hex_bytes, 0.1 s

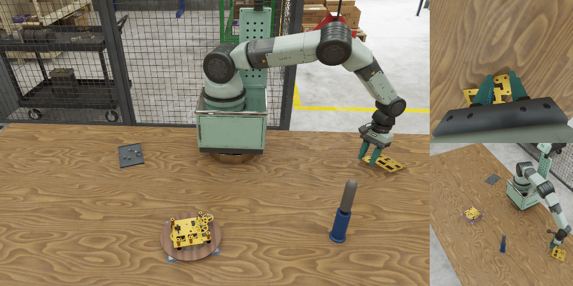R 551 771 984, -16 98 -9, -58 -2 81, 35. Camera 806, -2 57 82, 100 3 0

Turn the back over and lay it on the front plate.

80182A7E37EF83A82CFFF
